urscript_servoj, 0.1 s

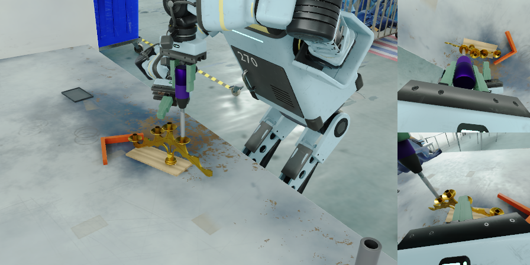R joints 78 30 -70 130 5 -61 53, 486 28 895, 72 61 -34, 65 -76 0, 0. L joints 153 32 -105 104 115 -87 -92, 476 132 1019, 1 0 -100, 35 -94 0, 36. Torso joints 350. Base. Camera 1000 1012 1442, -48 -73 -48, -84 54 1
servoj([1.3588, 0.5225, -1.2291, 2.2701, 0.0842, -1.0602, 0.9319]) # right
rq_move(255) # right
servoj([2.6702, 0.5646, -1.8319, 1.8218, 2.0130, -1.5115, -1.6013]) # left
rq_move(172) # left
set_torso([0.350])
set_base([0.000, 0.000, 0.0000])

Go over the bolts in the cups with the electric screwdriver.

servoj([2.6693, 0.5643, -1.8310, 1.8216, 2.0111, -1.5116, -1.6048]) # left
rq_move(254) # left
set_base([0.000, 0.000, 0.0001])
